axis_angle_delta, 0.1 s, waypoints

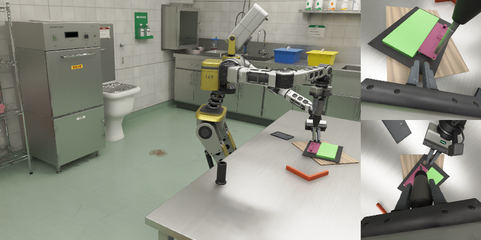R 535 -111 977, 0 0 -100, 79 62 0, 38. L 560 -71 787, 6 -79 -60, -100 -8 0, 10. Base. Camera 254 -1911 1443, -25 92 -31, 96 27 2

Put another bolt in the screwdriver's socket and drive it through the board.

right position: -0.1 0.2 -0.4; rotation: 0.09 0.13 0.99 0.6; gripper: 2.8
left position: -0.1 0.1 -0.4; rotation: 0.93 0.36 0.01 0.7; gripper: 1.0
base: 0.0 0.0 0.0
